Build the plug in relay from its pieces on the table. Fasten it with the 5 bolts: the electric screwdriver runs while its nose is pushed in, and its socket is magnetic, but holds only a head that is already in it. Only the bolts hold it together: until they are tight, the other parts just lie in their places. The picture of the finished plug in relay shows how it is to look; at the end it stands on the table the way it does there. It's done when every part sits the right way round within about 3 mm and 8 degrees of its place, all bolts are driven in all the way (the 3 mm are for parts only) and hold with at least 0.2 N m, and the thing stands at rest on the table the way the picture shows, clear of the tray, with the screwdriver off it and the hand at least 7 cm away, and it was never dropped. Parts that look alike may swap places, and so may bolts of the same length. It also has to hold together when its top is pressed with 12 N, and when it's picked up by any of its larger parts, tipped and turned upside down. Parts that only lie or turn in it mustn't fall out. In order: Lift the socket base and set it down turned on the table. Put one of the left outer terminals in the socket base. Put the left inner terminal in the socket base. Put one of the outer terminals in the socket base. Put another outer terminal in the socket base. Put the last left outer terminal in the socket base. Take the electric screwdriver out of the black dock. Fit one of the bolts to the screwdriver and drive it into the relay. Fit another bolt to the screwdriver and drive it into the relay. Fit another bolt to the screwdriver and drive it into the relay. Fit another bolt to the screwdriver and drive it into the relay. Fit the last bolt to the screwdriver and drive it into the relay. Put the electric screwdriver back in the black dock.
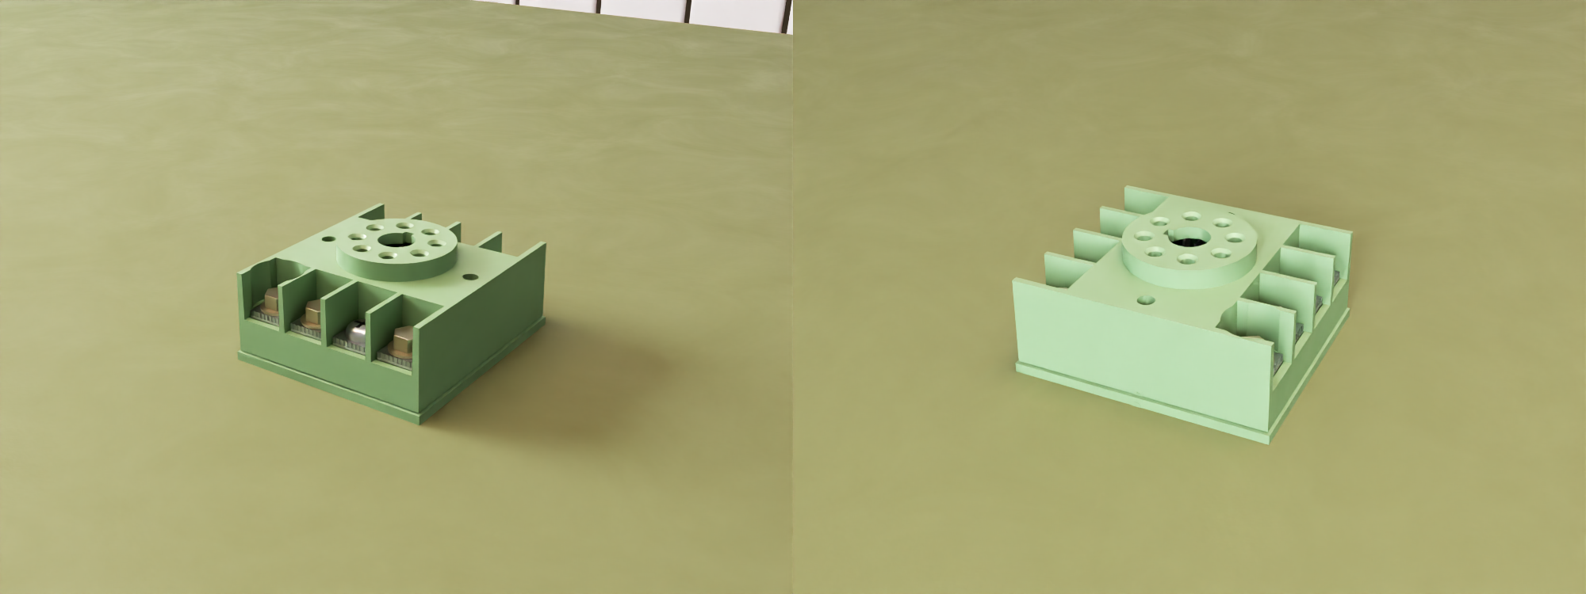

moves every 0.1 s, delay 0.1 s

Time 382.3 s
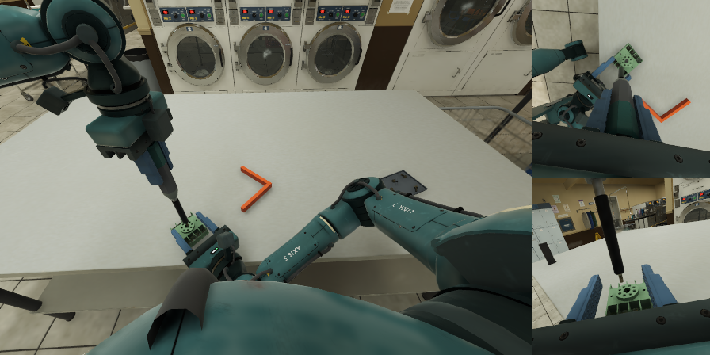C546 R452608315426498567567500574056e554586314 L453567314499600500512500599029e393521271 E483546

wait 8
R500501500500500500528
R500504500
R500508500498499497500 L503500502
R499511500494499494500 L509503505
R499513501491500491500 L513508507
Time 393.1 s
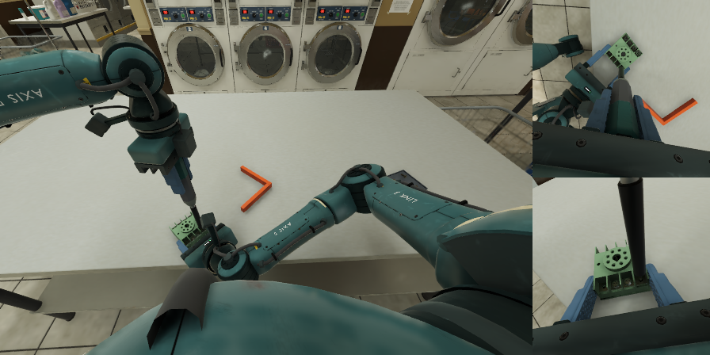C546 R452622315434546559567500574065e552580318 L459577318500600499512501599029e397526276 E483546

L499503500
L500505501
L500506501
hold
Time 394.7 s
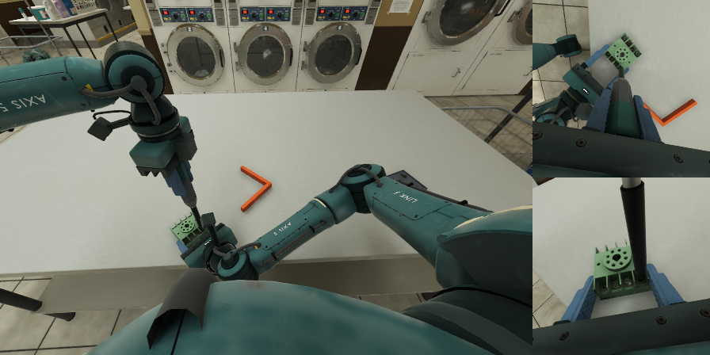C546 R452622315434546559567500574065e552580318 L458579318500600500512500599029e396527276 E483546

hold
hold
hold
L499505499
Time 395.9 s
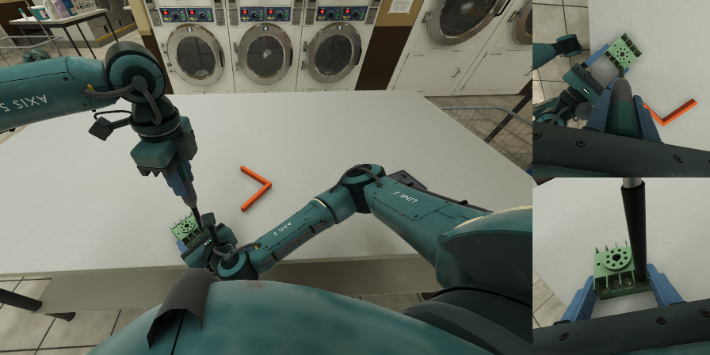C546 R452622315434546559567500574065e552580318 L459579318500600500512500599028e396527277 E483546

L499506499
hold
hold
hold
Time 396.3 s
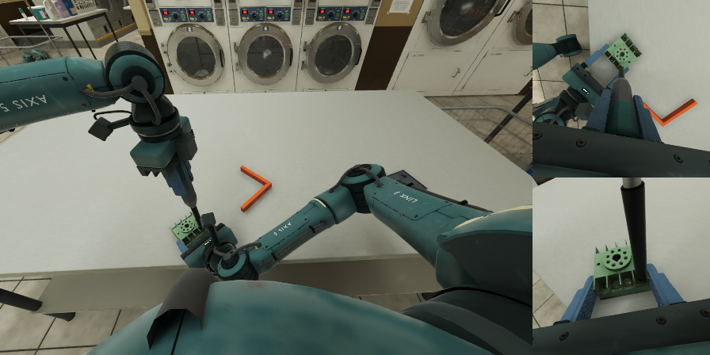C546 R452622315434546559567500574065e552580318 L459579318500600500512500599028e396527277 E483546

hold
hold
hold
hold
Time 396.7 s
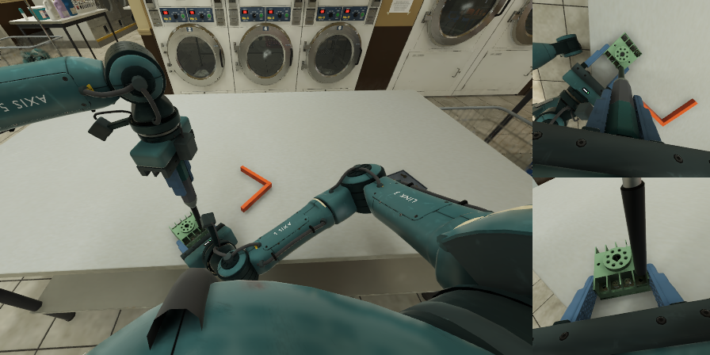C546 R452622315434546559567500574065e552580318 L459579318500600500512500599028e396527277 E483546

hold
hold
hold
hold
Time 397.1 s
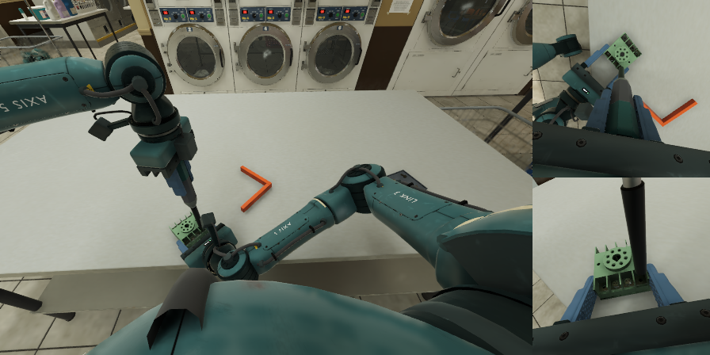C546 R452622315434546559567500574065e552580318 L459579318500600500512500599028e396527277 E483546

hold
hold
hold
hold
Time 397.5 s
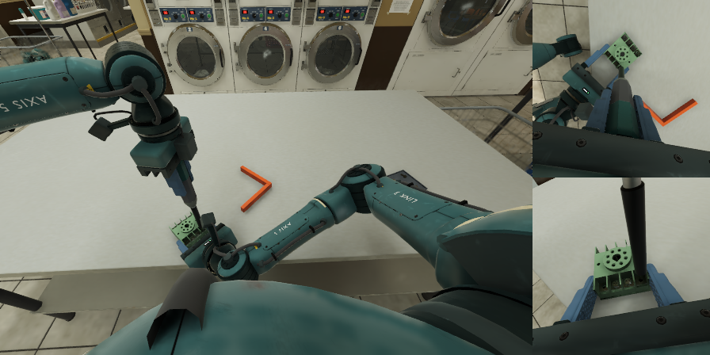C546 R452622315434546559567500574065e552580318 L459579318500600500512500599028e396527277 E483546

hold
hold
hold
hold
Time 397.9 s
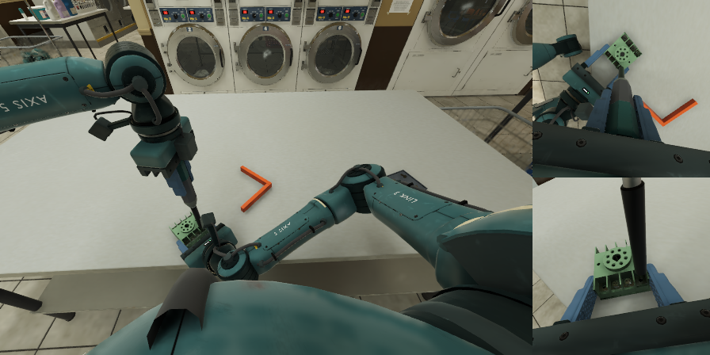C546 R452622315434546559567500574065e552580318 L459579318500600500512500599028e396527277 E483546

Le500530504
hold
L499503500
L499501499
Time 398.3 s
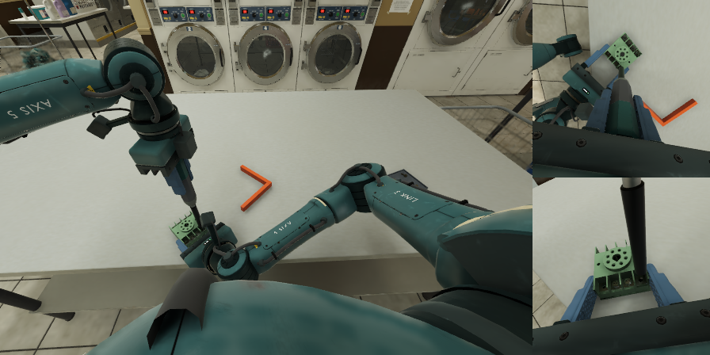C546 R452621315434546559567500574065e552579318 L459578318500600500512500599028e396533278 E483546

L500500499
L500499499
L500498500
L499497500
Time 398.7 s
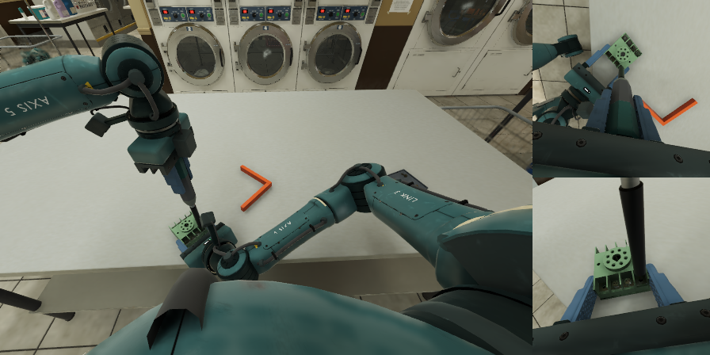C546 R452621315434546559567500574065e552579318 L459577318500600500512500599028e396533277 E483546

hold
hold
hold
L500499501
hold
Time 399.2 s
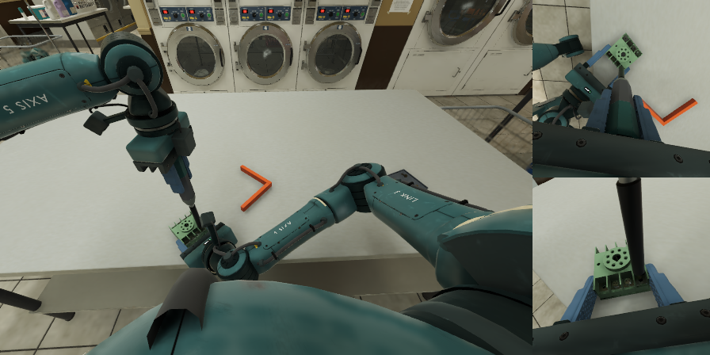C546 R452621315434546559567500574065e552579318 L459577318500600499512501599028e397533277 E483546

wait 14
L500500500
L500501500
hold
L500500500
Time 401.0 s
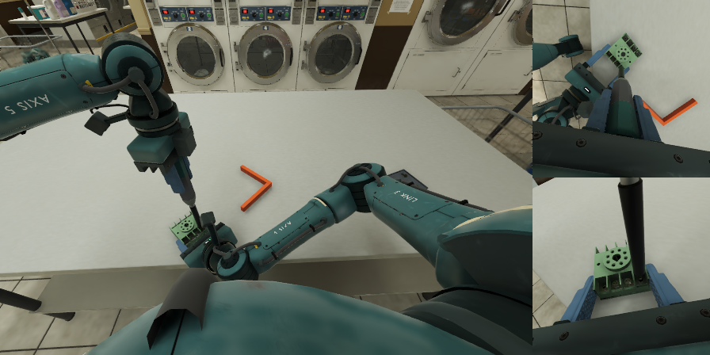C546 R452621315434546559567500574065e552579318 L459577318500600499512501599028e397533278 E483546

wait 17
L500500500
L500503500
L500505500
L500506500
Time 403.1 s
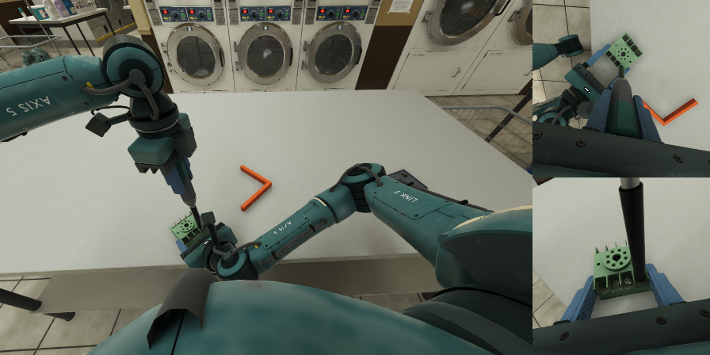C546 R452621315434546559567500574065e552579318 L459578318500600499512501599028e397533278 E483546

L500506500
hold
hold
L500505500
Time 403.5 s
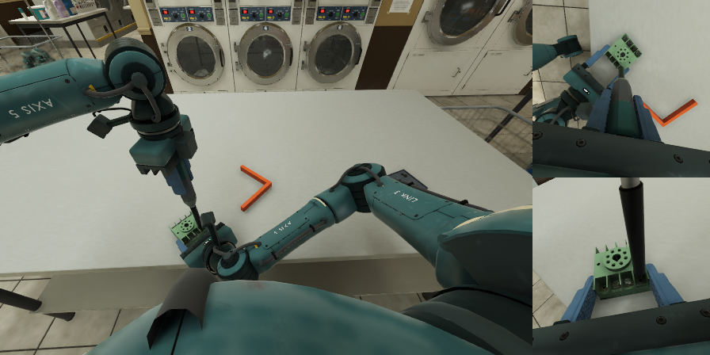C546 R452621315434546559567500574065e552579318 L459578318499600500512500599028e397533278 E483546

hold
hold
L499505499
hold
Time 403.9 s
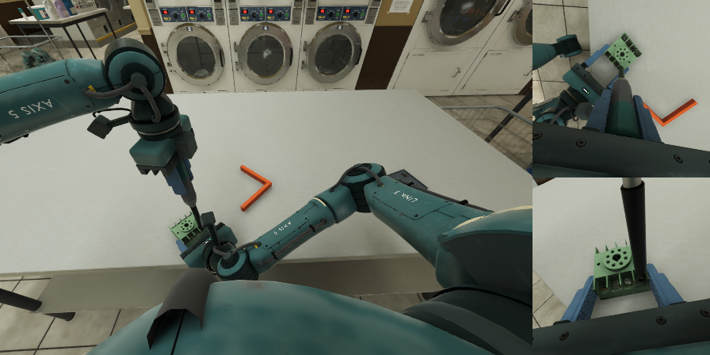C546 R452621315434546559567500574065e552579318 L459578318499600500512500599028e397533278 E483546

hold
L500506500
hold
hold
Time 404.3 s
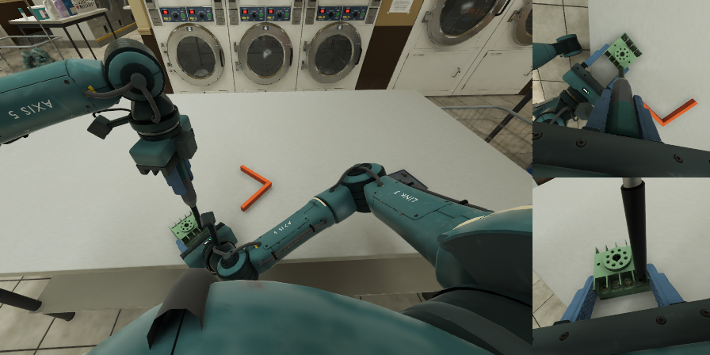C546 R452621315434546559567500574065e552579318 L459578318499600500512500599028e396533278 E483546

L499505499
hold
hold
L499506499
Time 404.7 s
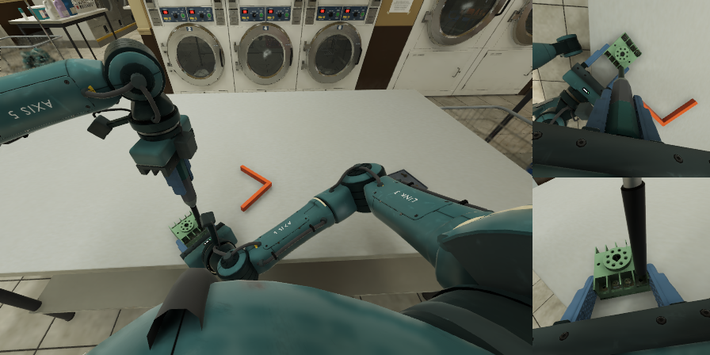C546 R452621315434546559567500574065e552579318 L459578318500600500512500599028e396533278 E483546

hold
hold
L500505499
hold
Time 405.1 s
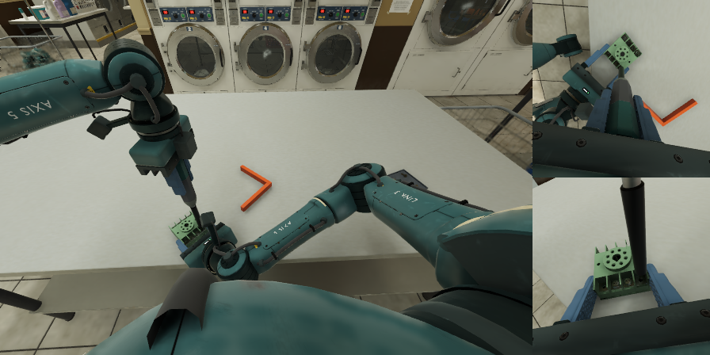C546 R452621315434546559567500574065e552579318 L459578318500600500512500599028e396534278 E483546

hold
L499506499
hold
hold
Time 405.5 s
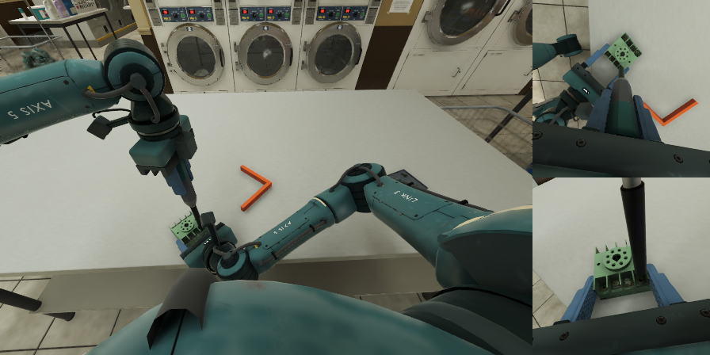C546 R452621315434546559567500574065e552579318 L459578318500600500512500599028e396534278 E483546

hold
hold
hold
hold
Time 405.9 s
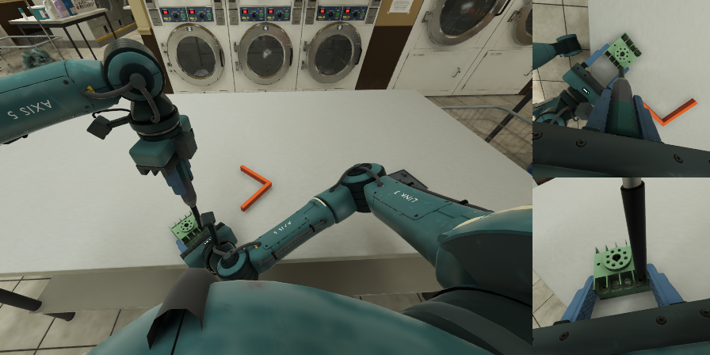C546 R452621315434546559567500574065e552579318 L459578318500600500512500599028e396534278 E483546

hold
hold
hold
hold
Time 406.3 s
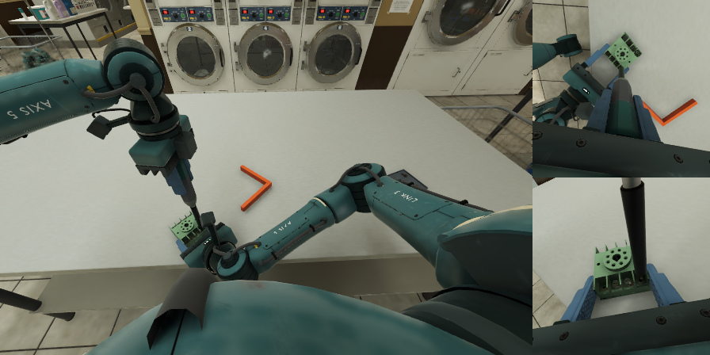C546 R452621315434546559567500574065e552579318 L459578318500600500512500599028e396533278 E483546

hold
hold
hold
hold
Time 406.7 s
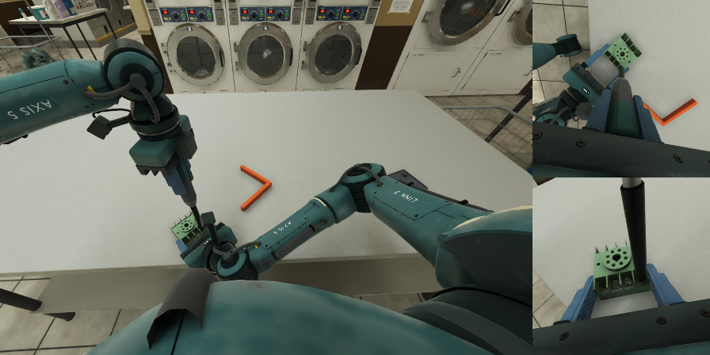C546 R452621315434546559567500574065e552579318 L459578318500600500512500599028e396534278 E483546

hold
hold
hold
hold
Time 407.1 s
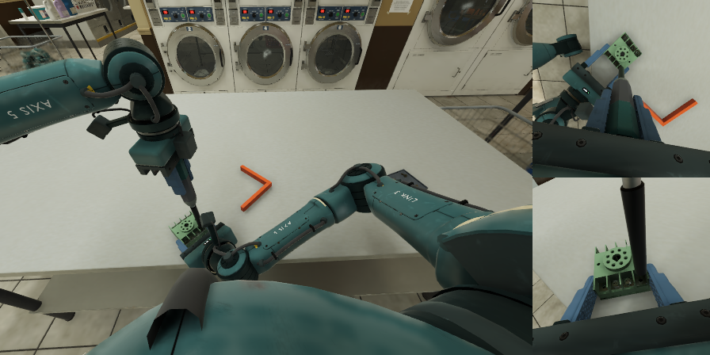C546 R452621315434546559567500574065e552579318 L459578318500600500512500599028e396533278 E483546

L500505499
hold
hold
hold
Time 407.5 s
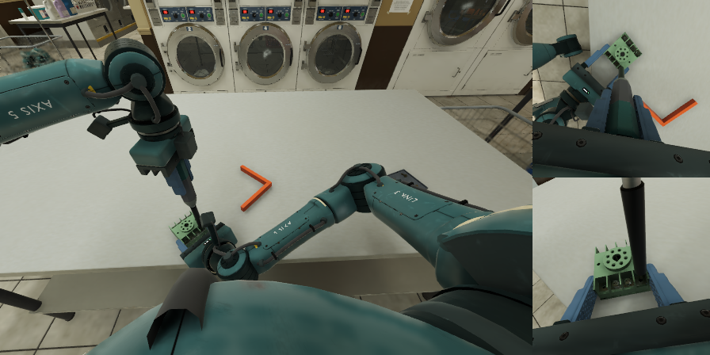C546 R452621315434546559567500574065e552579318 L459578318500600500512500599028e396533278 E483546

hold
Le502519502
hold
L499504500
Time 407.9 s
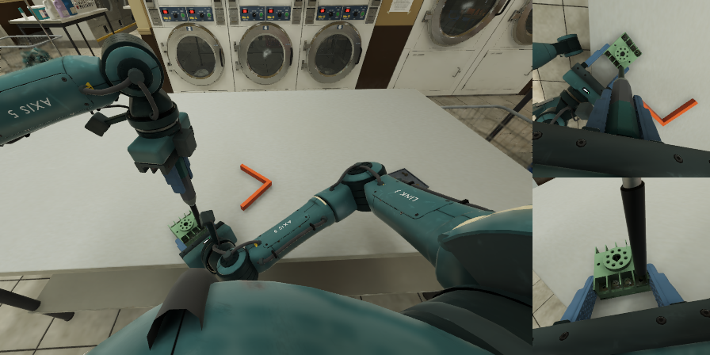C546 R452619315434546559567500574065e552578319 L459576318500600501512499599028e397534278 E483546

L499502499
L500500499
L500499499e500494500
L500499499
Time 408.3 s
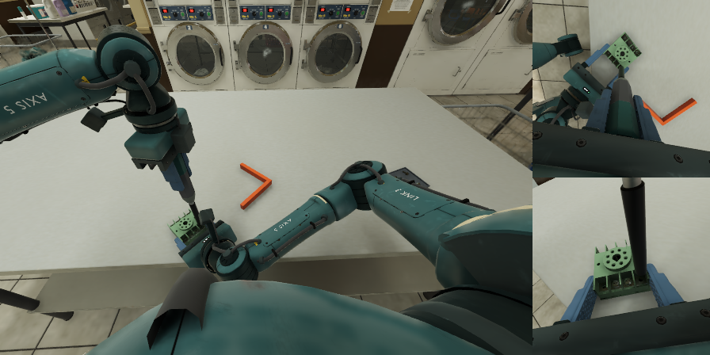C546 R452619315434546559567500574065e552578319 L459575318500600500512500599028e397535278 E483546

L500498500e501490499
L500497501
hold
L500498500
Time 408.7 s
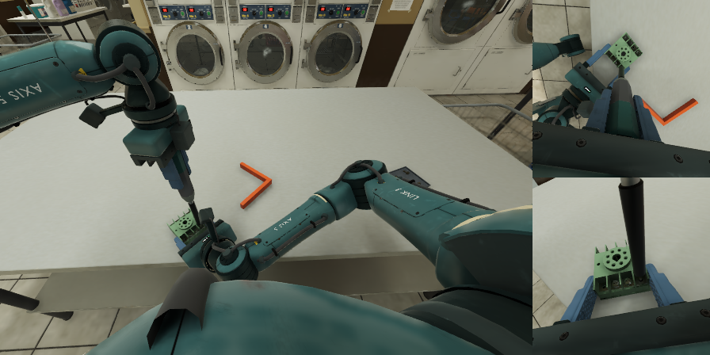C546 R452618315434546559567500574065e552578319 L459574318500600499512501599028e397531278 E483546

hold
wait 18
L500499499
hold
hold
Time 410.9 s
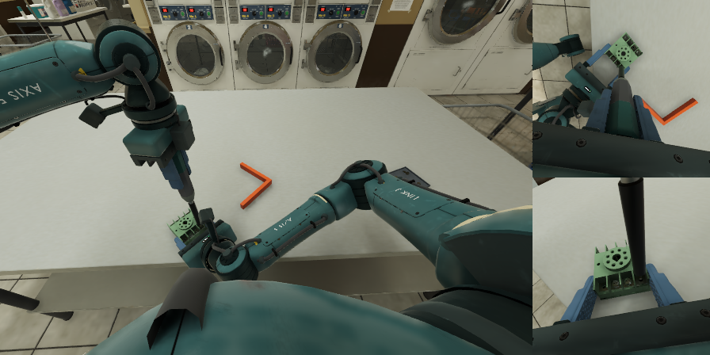C546 R452618315434546559567500574065e552578319 L459574318500600499512501599028e397531278 E483546

L500500500
hold
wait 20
L500499501
hold
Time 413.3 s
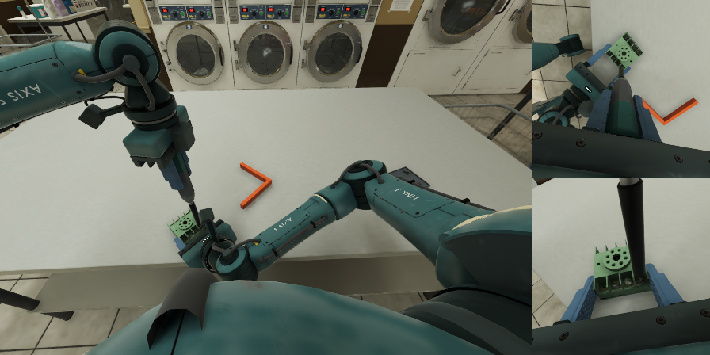C546 R452618315434546559567500574065e552578319 L459574317500600499512501599028e397531278 E483546

hold
hold
hold
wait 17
L500502500
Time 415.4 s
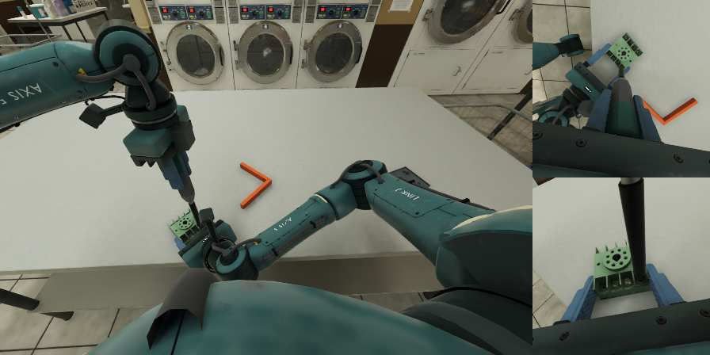C546 R452618315434546559567500574065e552578319 L459574318500600499512501599028e397531278 E483546

L500504500
L499505500
L499506501
L500506501
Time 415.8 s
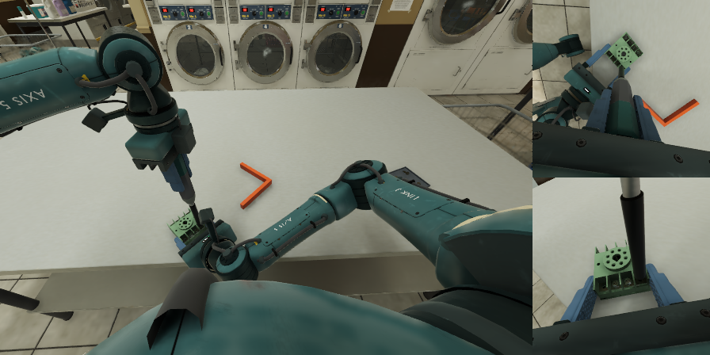C546 R452618315434546559567500574065e552578319 L459576318500600499512501599028e397532278 E483546

L500505500
L500506500
hold
hold
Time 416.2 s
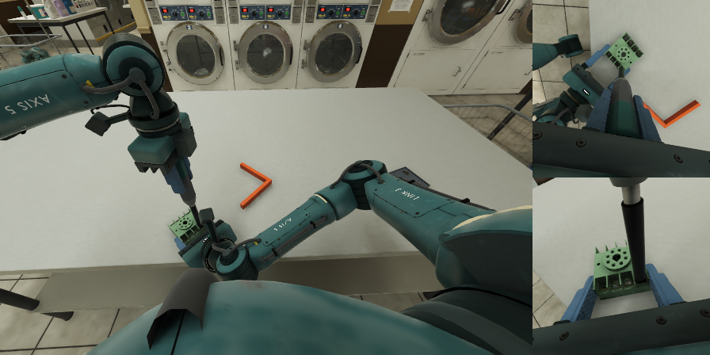C546 R452618315434546559567500574065e552578319 L459577318499600499512501599028e397532278 E483546

L500504500
L500505500
hold
hold
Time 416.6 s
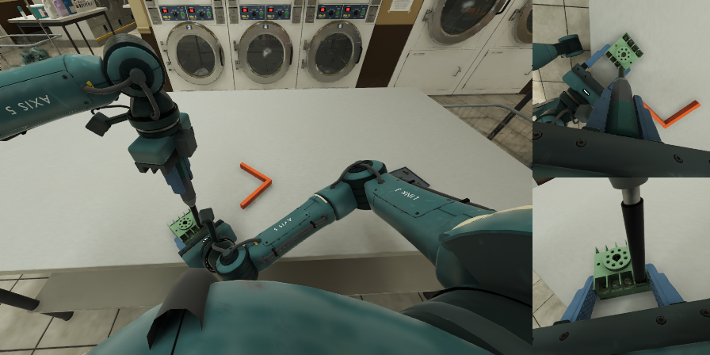C546 R452618315434546559567500574065e552578319 L459577318499600499512501599028e397532278 E483546

hold
hold
L500505500
hold
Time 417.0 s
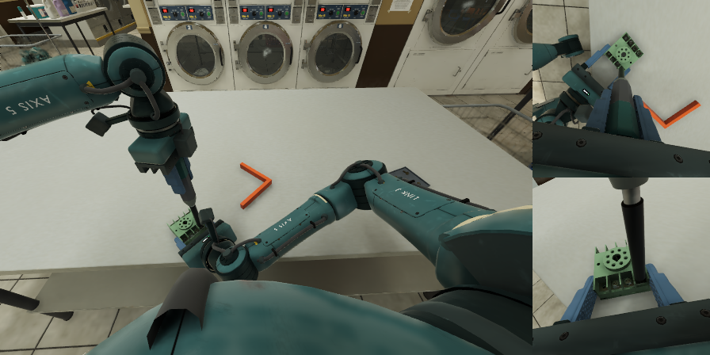C546 R452618315434546559567500574065e552578319 L459577318499600500512501599028e397532278 E483546

L500505501
hold
hold
L500505500
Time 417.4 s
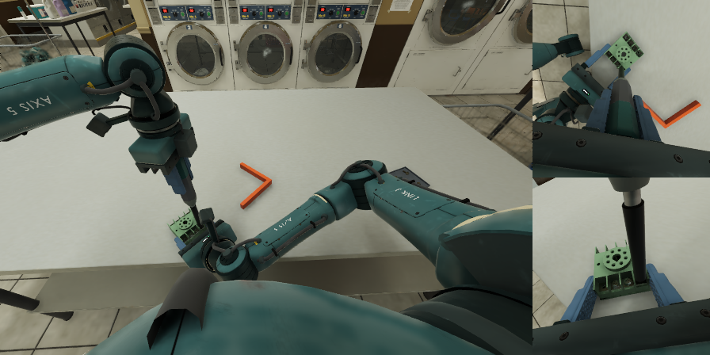C546 R452618315434546559567500574065e552578319 L459578318500600499512501599028e397533278 E483546

hold
hold
hold
L499505501
